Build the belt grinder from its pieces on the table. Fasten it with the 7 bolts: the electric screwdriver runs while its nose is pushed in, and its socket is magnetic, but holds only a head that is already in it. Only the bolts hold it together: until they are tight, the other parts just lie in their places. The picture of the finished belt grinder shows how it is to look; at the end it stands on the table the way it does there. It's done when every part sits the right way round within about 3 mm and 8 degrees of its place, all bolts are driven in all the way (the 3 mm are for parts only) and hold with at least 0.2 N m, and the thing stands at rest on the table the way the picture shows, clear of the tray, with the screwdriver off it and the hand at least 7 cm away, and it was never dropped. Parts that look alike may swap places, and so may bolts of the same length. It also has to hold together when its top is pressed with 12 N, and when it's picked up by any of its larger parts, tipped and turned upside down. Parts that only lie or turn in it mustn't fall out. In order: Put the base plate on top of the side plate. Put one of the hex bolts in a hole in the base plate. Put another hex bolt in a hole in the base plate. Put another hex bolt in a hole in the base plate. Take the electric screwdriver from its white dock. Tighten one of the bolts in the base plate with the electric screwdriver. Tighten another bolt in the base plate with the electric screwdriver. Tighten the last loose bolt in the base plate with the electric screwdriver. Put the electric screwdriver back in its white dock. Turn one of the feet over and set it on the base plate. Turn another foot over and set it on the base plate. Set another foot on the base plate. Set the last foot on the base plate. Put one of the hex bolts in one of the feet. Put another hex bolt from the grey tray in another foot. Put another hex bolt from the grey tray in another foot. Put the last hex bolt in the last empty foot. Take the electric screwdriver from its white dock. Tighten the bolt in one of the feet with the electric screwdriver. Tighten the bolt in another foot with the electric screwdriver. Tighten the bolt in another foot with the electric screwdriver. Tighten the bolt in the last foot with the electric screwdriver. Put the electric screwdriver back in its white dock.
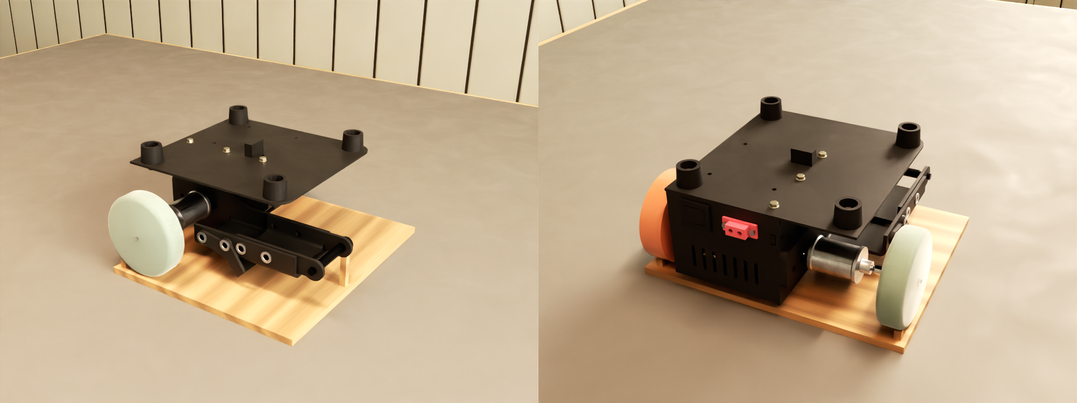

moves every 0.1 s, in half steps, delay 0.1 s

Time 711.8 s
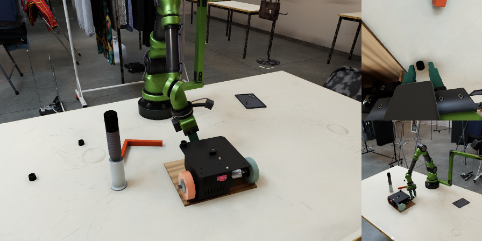C529 R516637453538592509479499598033e491518490

R493488497511500450500
R489490496510500448500
R485490496511500450500
R485488496509500452500
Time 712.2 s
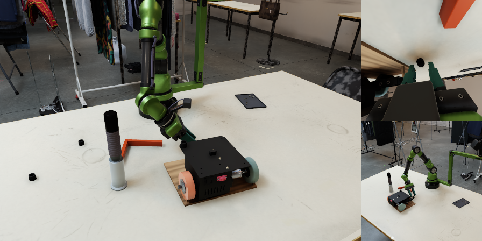C529 R514635452570570515480499598033e479523479

R485488496507500454500
R488490498507500465500
R492494499505500477500
R496498501502500488500
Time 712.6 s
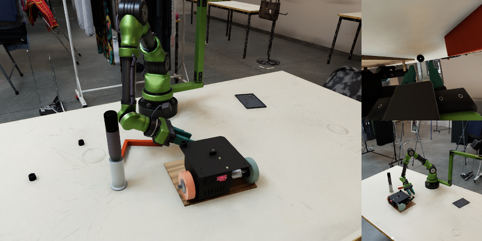C529 R511632451587545518480500598033e466533469

hold
hold
hold
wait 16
R504504499
